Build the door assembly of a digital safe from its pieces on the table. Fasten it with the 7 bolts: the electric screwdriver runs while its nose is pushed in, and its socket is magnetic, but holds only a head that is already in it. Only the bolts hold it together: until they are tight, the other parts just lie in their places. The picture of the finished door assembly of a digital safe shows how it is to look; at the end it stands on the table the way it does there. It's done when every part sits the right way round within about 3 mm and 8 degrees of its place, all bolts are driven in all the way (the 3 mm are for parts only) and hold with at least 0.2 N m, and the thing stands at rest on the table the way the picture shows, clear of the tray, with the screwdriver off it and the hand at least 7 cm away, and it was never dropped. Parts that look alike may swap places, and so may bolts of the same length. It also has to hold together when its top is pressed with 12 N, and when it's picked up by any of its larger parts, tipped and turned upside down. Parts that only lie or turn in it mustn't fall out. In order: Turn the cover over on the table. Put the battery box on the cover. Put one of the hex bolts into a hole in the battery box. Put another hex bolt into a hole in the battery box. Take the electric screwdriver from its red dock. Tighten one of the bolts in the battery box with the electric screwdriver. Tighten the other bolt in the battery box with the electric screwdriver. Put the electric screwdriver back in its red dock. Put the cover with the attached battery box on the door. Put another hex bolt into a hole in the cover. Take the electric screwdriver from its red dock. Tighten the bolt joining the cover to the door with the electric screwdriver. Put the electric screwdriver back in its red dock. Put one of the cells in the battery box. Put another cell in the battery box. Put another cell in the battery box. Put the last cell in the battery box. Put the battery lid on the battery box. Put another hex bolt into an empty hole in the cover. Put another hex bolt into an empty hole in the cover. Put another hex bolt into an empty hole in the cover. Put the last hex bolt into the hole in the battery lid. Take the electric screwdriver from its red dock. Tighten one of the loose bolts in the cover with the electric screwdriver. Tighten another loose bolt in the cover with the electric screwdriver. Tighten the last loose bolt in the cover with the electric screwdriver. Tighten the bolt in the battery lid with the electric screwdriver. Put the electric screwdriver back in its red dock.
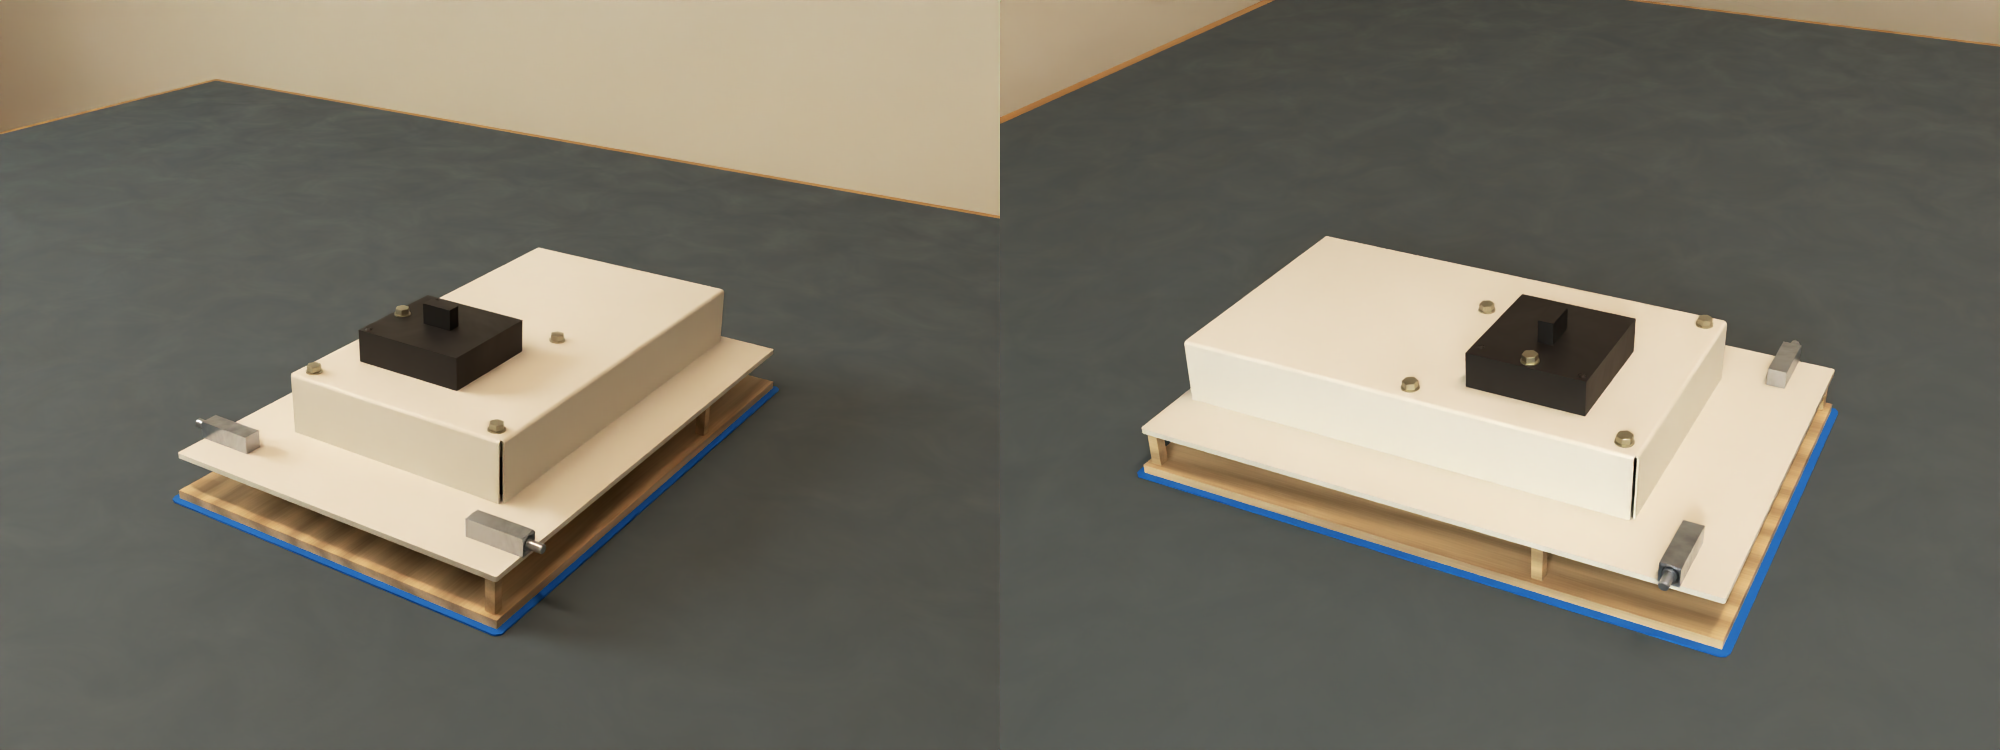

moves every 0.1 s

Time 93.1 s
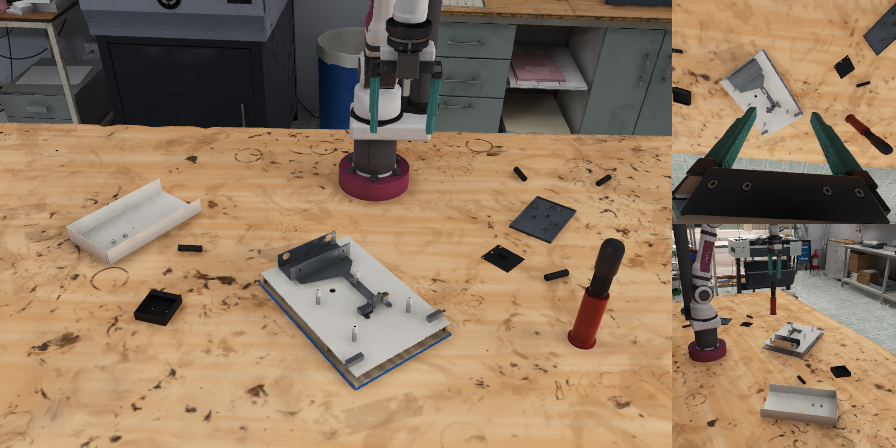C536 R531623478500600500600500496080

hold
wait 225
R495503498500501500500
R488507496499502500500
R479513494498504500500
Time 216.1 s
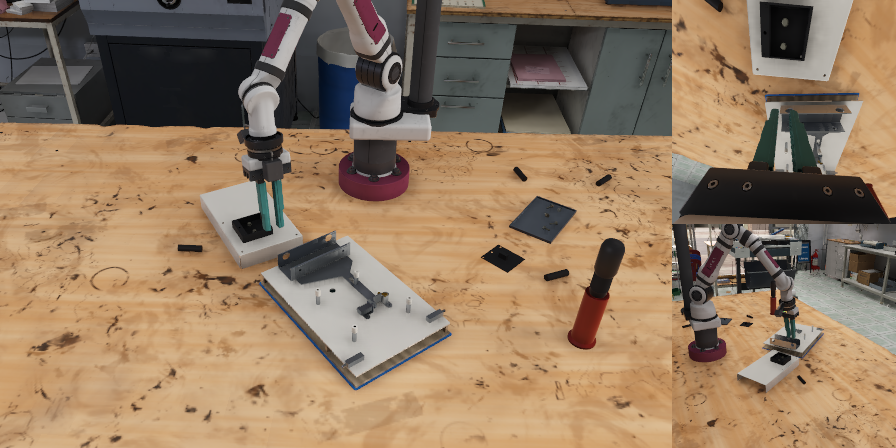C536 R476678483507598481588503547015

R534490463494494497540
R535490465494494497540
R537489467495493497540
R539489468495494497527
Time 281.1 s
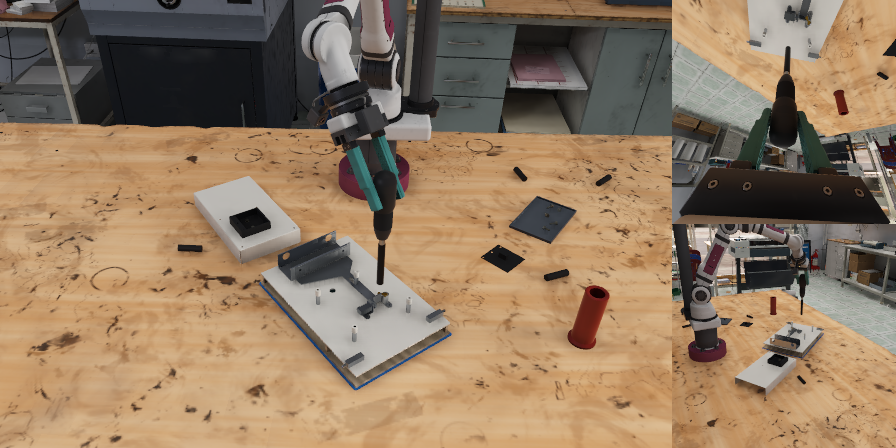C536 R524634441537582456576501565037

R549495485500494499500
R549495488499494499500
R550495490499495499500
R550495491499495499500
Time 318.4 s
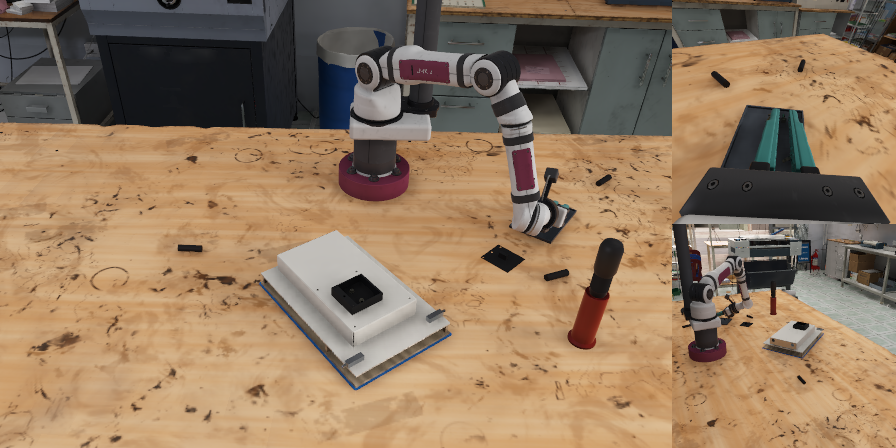C536 R631702536554541573580501440013

R500504500500501500500
hold
hold
R500502500
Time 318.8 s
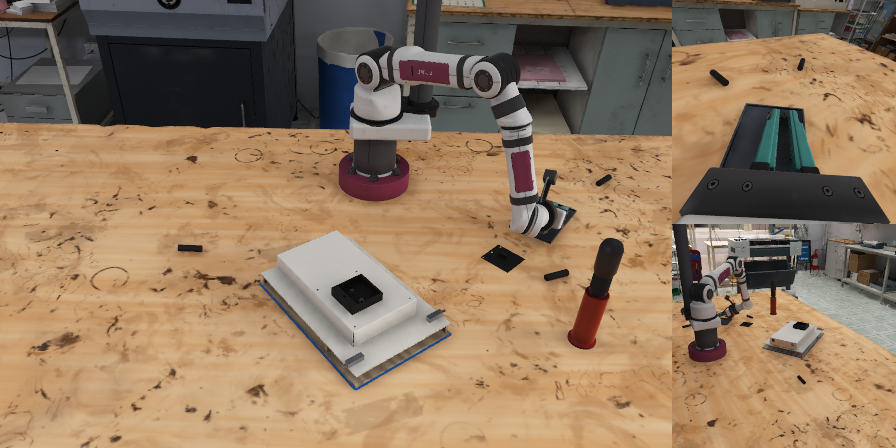C536 R631703536555541573580501439013

R500502500500500500495
hold
R500502500499500500497
hold
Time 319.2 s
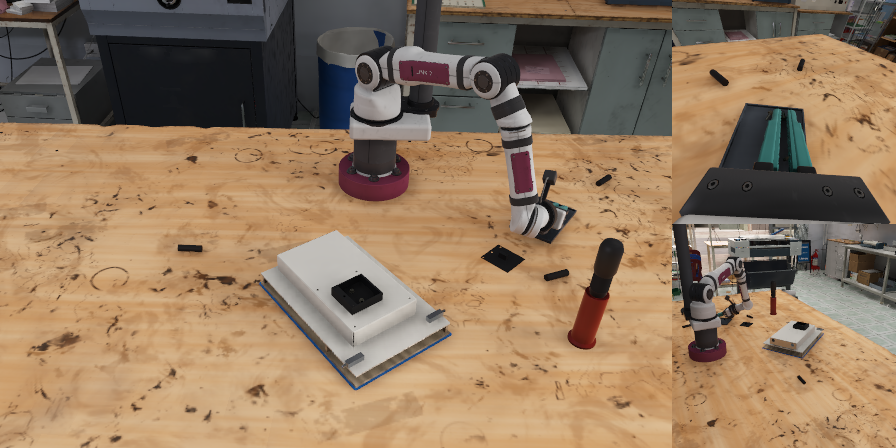C536 R631703536555540573580500439008

R500502500499500501497
R500502500500500501497
R500502500500500501497
R500502500499500500497
R500502500499500500497
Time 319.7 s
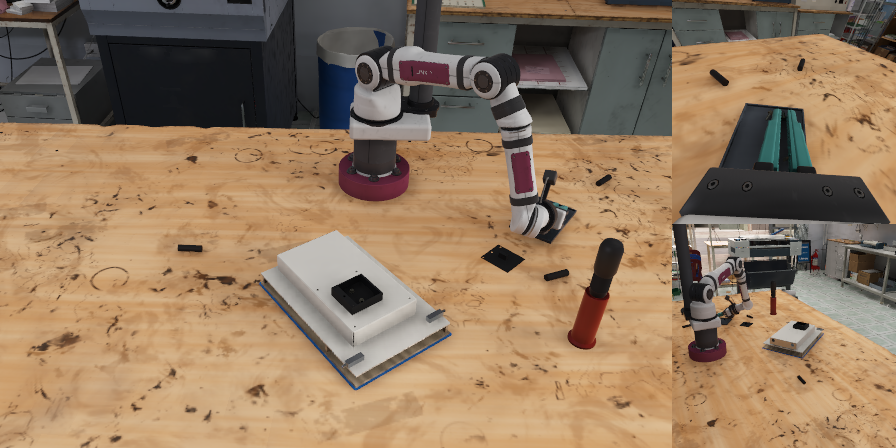C536 R631703536555540573580500440008

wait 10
R500501500
R500496500
R499488500
R495483495498500500500
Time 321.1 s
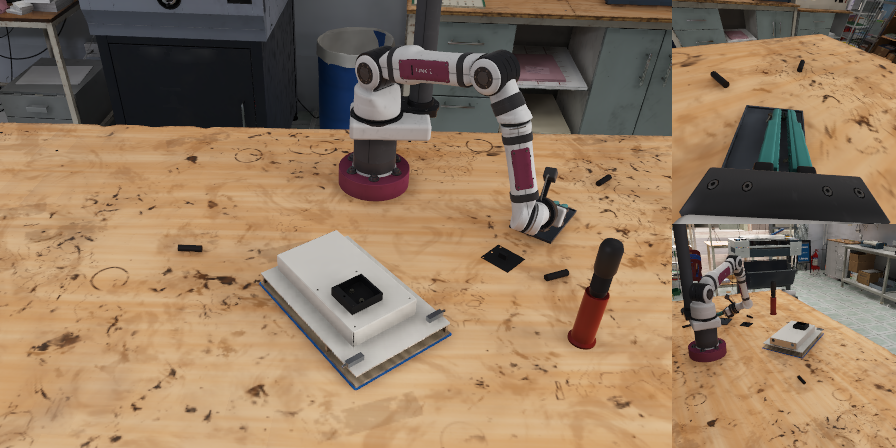C536 R631701536555541573579500439008

R488483487495500500500
R480487478491500501500
R473492471488500501500
R468494467485499502500
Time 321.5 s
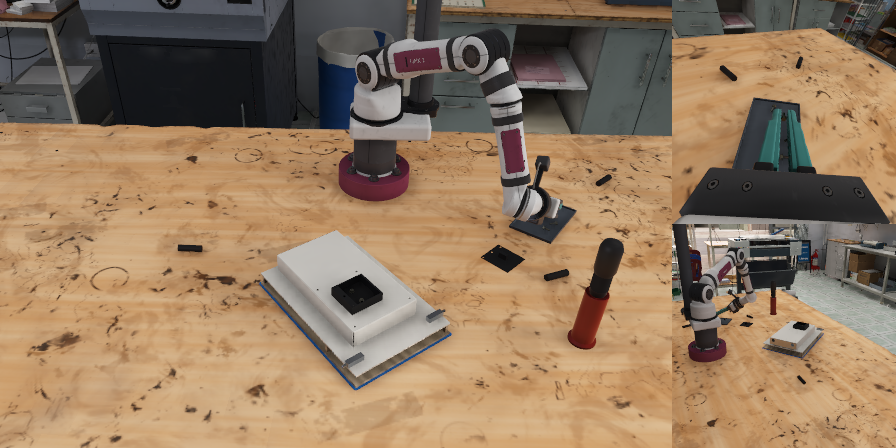C536 R625696529556548568579495439008

R465495465483499503500
R463496464483500504500
R462496464483500504500
R463495464483499506500
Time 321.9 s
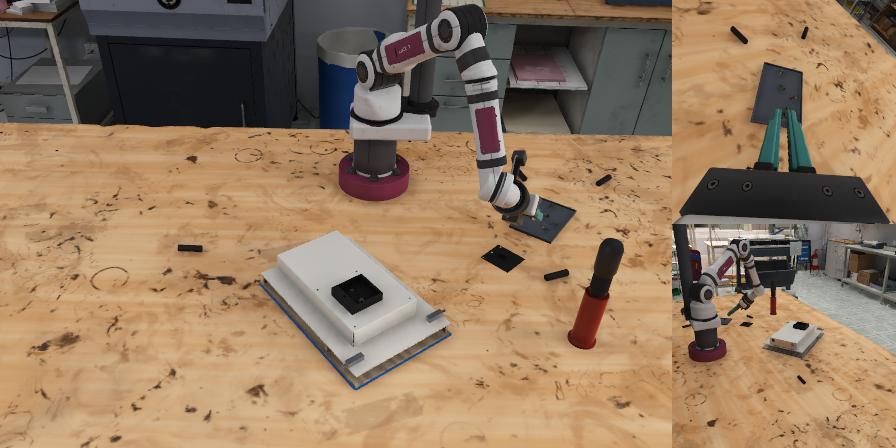C536 R609693514554565554579483441008

R465493464483500507500
R465493464483500508500
R463493464483500509500
R463493464484500510500
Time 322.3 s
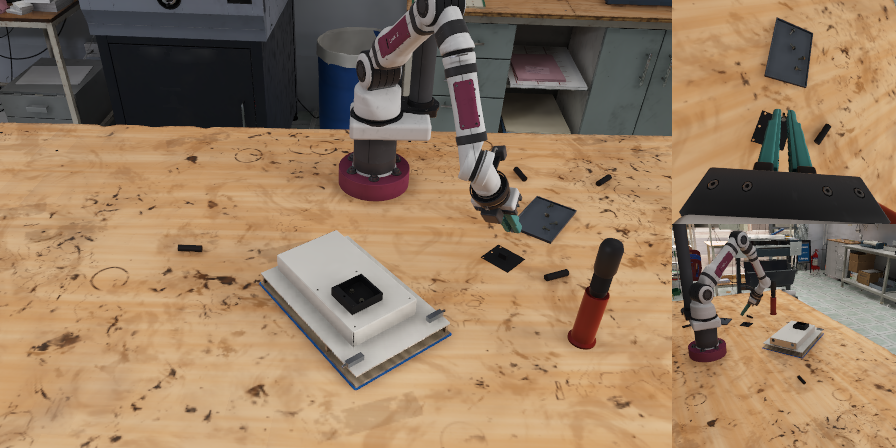C536 R592690497546582533581476447008

R463493463484500511500
R462493463485500511500
R462494463486500512500
R461494462486500512500
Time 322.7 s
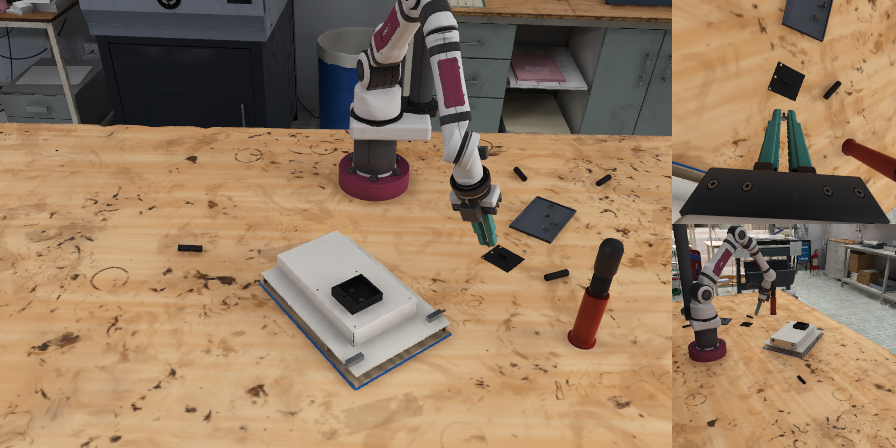C536 R575686481533593515584478451008

R461493461487501513500
R461493462488501513500
R460493463489500513500
R460492464489500513500
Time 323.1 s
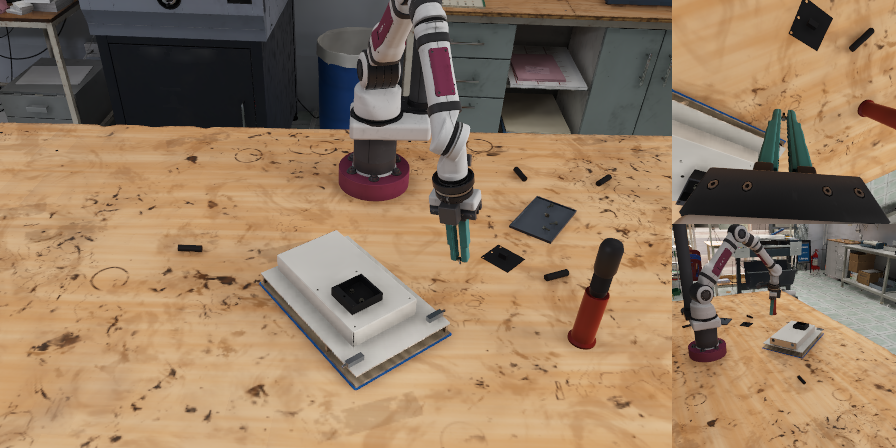C536 R559683465516599498588485454008

R460492465490501513500
R461493468492501513500
R464494471493500512500
R471499478494500509500
